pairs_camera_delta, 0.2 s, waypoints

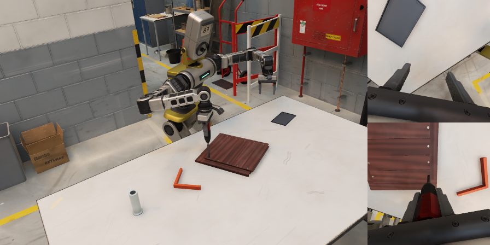R 117 46 1533, 11 87 49, -34 49 -80, 32. L 537 -195 1971, 11 87 49, -94 -7 33, 76. Base. Camera 982, -11 -87 -49

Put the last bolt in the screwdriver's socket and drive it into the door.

R: position x=-3 y=-1 z=+0 rotation rx=-0.3 ry=+0.1 rz=+0.0 grip=-32 | L: position x=+0 y=+0 z=+0
